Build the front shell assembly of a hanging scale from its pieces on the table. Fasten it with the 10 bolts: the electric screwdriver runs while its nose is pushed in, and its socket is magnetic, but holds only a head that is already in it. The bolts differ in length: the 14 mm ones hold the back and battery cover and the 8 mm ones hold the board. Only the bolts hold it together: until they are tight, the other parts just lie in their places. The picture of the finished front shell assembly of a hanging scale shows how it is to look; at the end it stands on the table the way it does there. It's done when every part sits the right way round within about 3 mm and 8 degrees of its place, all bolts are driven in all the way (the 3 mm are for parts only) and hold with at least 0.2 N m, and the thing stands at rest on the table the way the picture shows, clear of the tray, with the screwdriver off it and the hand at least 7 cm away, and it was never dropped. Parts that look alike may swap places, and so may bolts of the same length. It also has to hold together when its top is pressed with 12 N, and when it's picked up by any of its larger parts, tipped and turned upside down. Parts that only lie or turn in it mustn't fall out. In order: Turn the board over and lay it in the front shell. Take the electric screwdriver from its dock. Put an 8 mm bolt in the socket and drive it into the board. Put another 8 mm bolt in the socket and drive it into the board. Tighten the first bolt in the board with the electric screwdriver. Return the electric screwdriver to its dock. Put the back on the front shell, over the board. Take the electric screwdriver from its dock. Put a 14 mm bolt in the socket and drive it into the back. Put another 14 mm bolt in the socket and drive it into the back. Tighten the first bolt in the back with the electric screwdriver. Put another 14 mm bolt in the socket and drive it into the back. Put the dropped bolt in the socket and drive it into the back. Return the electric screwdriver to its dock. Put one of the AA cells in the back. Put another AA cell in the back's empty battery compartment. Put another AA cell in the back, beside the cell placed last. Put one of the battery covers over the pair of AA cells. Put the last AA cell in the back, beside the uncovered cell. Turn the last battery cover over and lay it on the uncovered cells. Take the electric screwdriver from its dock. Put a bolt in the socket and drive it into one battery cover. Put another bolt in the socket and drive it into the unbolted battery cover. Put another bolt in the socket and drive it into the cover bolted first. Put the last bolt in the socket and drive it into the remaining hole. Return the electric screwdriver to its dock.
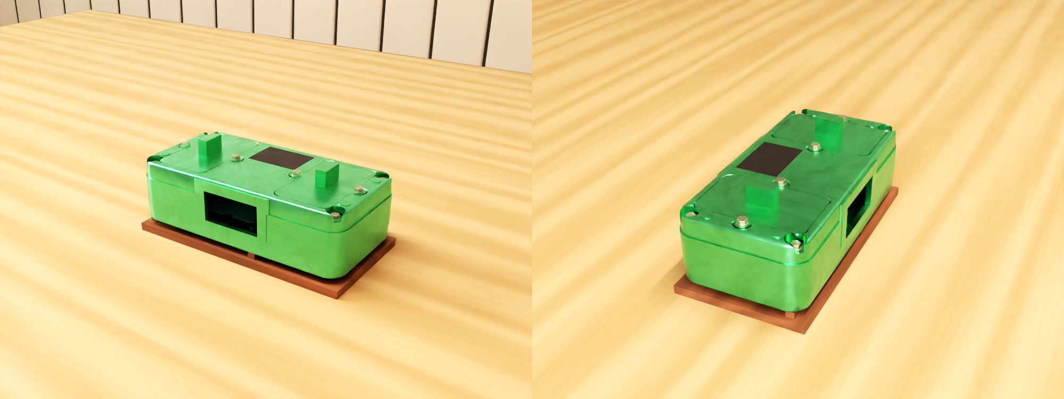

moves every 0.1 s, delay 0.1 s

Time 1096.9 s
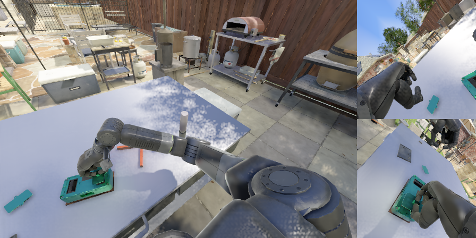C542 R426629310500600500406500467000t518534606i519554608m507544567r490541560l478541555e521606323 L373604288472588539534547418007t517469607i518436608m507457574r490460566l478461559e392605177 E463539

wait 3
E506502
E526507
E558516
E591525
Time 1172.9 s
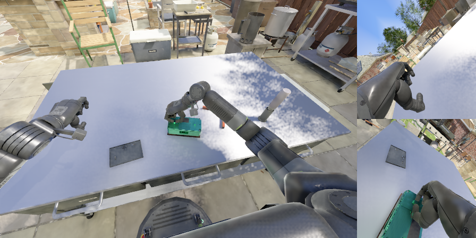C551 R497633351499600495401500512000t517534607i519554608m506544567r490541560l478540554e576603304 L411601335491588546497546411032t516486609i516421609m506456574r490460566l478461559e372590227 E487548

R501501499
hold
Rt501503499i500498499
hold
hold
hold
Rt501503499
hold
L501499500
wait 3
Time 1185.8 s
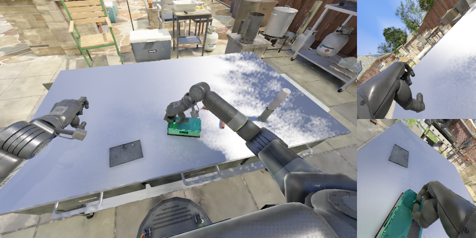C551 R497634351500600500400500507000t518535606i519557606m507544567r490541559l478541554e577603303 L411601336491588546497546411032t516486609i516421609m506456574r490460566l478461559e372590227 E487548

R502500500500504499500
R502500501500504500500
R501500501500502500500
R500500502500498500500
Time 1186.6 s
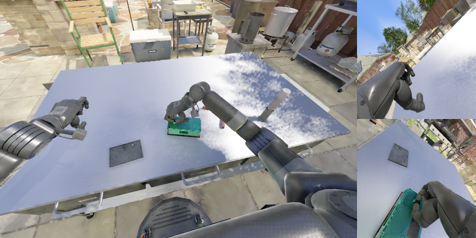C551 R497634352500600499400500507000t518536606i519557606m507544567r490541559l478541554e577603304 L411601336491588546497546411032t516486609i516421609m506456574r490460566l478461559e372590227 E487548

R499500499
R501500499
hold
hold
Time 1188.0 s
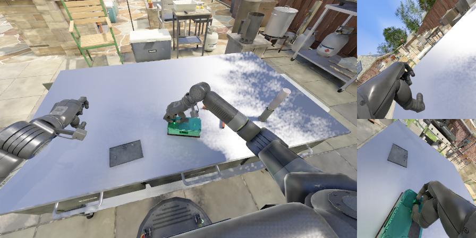C551 R497634351500600499400500509007t518531606i518563607m507542571r490540564l479539557e577603303 L411601336491588546497546411032t516486609i516421609m506456574r490460566l478461559e372590227 E487548

R501500500t500495500i499505501r500500502l500500502
hold
hold
Rt500501499i500500501
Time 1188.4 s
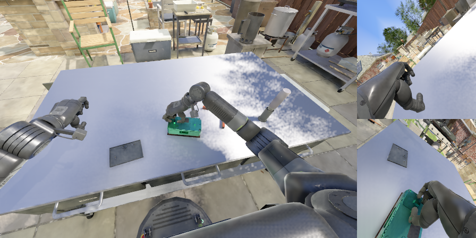C551 R497634351500600499400500509015t518525606i517568607m507544574r490540566l479539559e577603303 L411601336491588546497546411032t516486609i516421609m506456574r490460566l478461559e372590227 E487548

Rt499504499i500498500m500500497r500500497l500501498
R501497499l501500498
R500492499t500502500m500500497r500500497l501500497
R500482499t500499501i500500501m500500503r500500502l500500502
R499475500r500500502l500500502
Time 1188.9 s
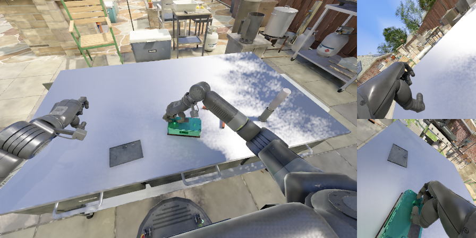C551 R497633351501600499400501509011t517529605i517566607m507544571r490540563l479539557e577602304 L411601336491588546497546411032t516486609i516421609m506456574r490460566l478461559e372590227 E487548

R500472500
R500472500r500500501l500500501
R501478499
R501485499
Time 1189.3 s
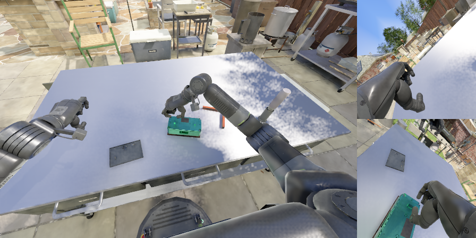C551 R497623351501600499400501509013t517527606i517566608m507544574r490540566l479539559e577599306 L411601336491588546497546411032t516486609i516421609m506456574r490460566l478461559e372590227 E487548

R502492499
hold
hold
hold
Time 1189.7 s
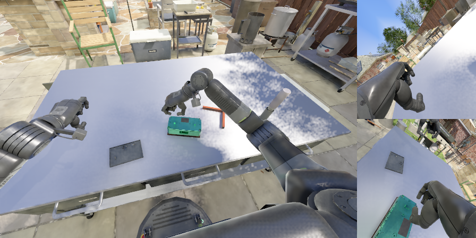C551 R497619351501600499400501509013t517527606i517566608m507544574r490540566l479539560e577598308 L411601336491588546497546411032t516486609i516421609m506456574r490460566l478461559e372590227 E487548

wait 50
Rt501498503i499504505m499500503
Rt501492512i499515514m499501518r500498510l501499503
Rt500475517i500529516m498520540r498508536l501500523
Rt498470514i502532509m498554545r496542553l497521545
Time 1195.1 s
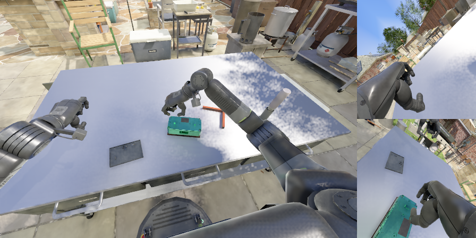C551 R497619351501600499400501509024t518522615i516578620m506543587r490538573l479538562e577598307 L411601336491588546497546411032t516486609i516421609m506456574r490460566l478461559e372590227 E487548

Rt500475505i505519502m499552529r497559543l491555541
Rt499485499m500534509r498552517l492559519
Rt499492498i503503499m500514500r501530500l496540498
Rt498495499i501503499m500510500r501514498l501515495
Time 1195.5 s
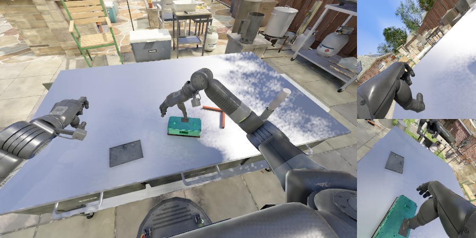C551 R497619351501600499400501509094t517491624i521603625m504597626r487597623l471592608e577598307 L411601336491588546497546411032t516486609i516421609m506456574r490460566l478461559e372590227 E487548

Rl501507496
Rl500505497
hold
hold
hold
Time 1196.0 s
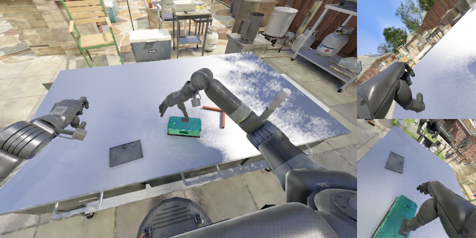C551 R497619351500600499400501509096t515488623i521606624m504606626r488607622l472601604e577598307 L411601336491588546497546411032t516486609i516421609m506456574r490460566l478461559e372590227 E487548

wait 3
R503497499499501501500
R506494499497502503500
R512488500494505507500
R517484500491507510500
R523478501487509514500
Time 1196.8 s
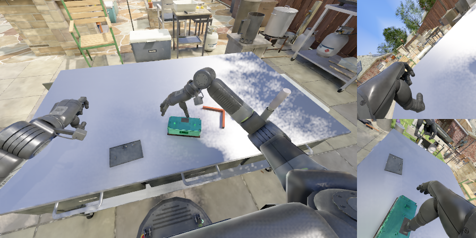C551 R498618351498600496401498511096t515488623i521606624m504606626r488607622l472602604e579598307 L411601336491588546497546411032t516486609i516421609m506456574r490460566l478461559e372590227 E487548

R527475501484510516500e517506488
R530472502483512518500
R530472501482513518500
R530472501482513518500
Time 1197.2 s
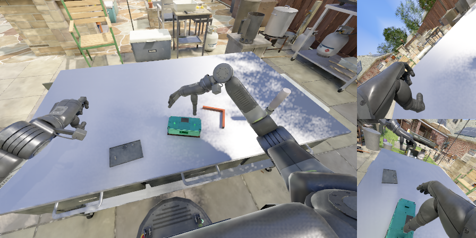C551 R506609351477595480405482526096t515488623i521606624m504606626r488607622l472602604e586600302 L411601336491588546497546411032t516486609i516421609m506456574r490460566l478461559e372590227 E487548

R530473500482512518500 L500499500
R530473499483512518500
R530473500482512518500
R530472499482512519500
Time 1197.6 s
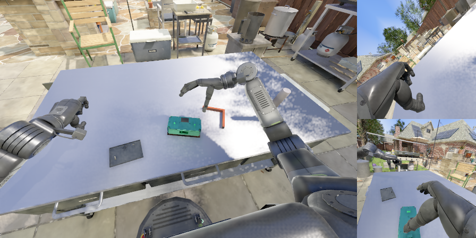C551 R517597351449579465418468548096t515488623i521606624m504606626r488607622l472602604e593602295 L410601336491588546497546411032t516486609i516421609m506456574r490460566l478461559e372590227 E487548

R529473499482512519500
R528473498482512518500
R528473497482512518500 L499499500
R528474497482512519500
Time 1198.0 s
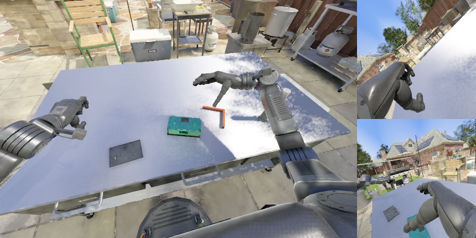C551 R530584351422549460440464572096t515488623i521606624m504606626r488607622l472602604e599604287 L410601336491588546497546411032t516486609i516421609m506456574r490460566l478461559e372590227 E487548

R528475497482513519500
R527475497482512518500
R525475497483511518500
R522478497486510516500
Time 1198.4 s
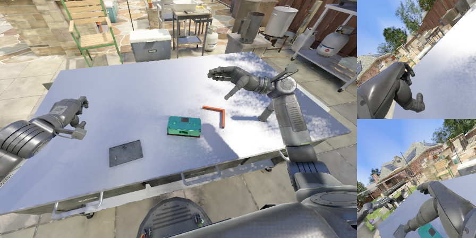C551 R540572350407518467463471588096t515488623i521606624m504606626r488607622l472602604e603608277 L410601336491588546497546411032t516486609i516421609m506456574r490460566l478461559e372590227 E487548

R517482498489508512500
R512487498492505508500
R507492499495503505500
R503496500497502503500
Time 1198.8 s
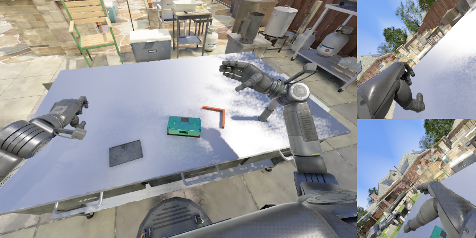C551 R548564350403496477478482596096t515488623i521606624m504606626r488607622l472602604e605610270 L410600336491588546497546411032t516486609i516421609m506456574r490460566l478461559e372590228 E487548

hold
hold
R500500500
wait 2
B500499500
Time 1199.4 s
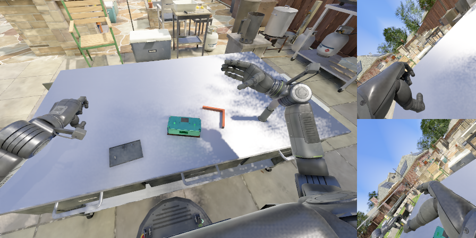C551 R549563350403493479480484597096t515488623i521606624m504606626r488607622l472602604e605610269 L410600336491588546497546411032t516486609i516421609m506456574r490460566l478461559e372590228 E487548

B500493500
B500484500
B500473500
L504498501 B501464500
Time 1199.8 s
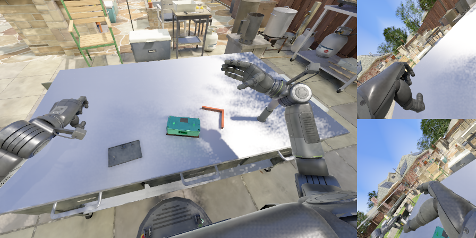C551 R549563350403493479480484597096t515488623i521606624m504606626r488607622l472602604e607610269 L411601336491588546497546411032t516486609i516421609m506456574r490460566l478461559e374590228 E487548

B501456501
B501448501
B500442501
B500438500
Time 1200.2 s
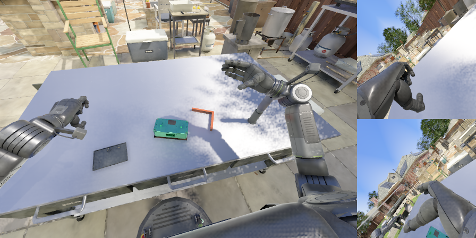C551 R549563350403493479480484597096t515488623i521606624m504606626r488607622l472602604e606610269 L411601336491588546497546411032t516486609i516421609m506456574r490460566l478461559e373590228 E487548

B501434500
B501433500
B501432501
B501434501
